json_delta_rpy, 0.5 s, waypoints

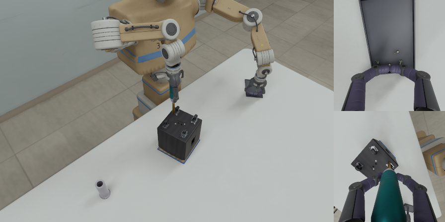R 348 -222 291, 1 2 -100, -86 51 0, 25, tips 0 -22 146, 0 20 146. L 457 318 2, -7 10 -99, 81 58 0, 0, tips 0 8 130, 0 -6 130. Base. Camera 875 -719 1038, -49 43 -76, 67 74 -2

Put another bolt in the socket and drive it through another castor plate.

{"right": {"position": {"x": 0.4, "y": -0.1, "z": -3.1}, "rotation": {"roll": 0.1, "pitch": 0.1, "yaw": 0.0}, "grip": 0.08, "thumb": {"thumb_x": 0.0, "thumb_y": 26.7, "thumb_z": -12.2}, "index": {"index_x": 0.0, "index_y": -37.1, "index_z": -20.0}}, "left": {"position": {"x": -0.4, "y": 0.9, "z": 19.8}, "thumb": {"thumb_x": 0.0, "thumb_y": -5.9, "thumb_z": -4.0}, "index": {"index_x": 0.0, "index_y": 10.0, "index_z": -6.0}}}
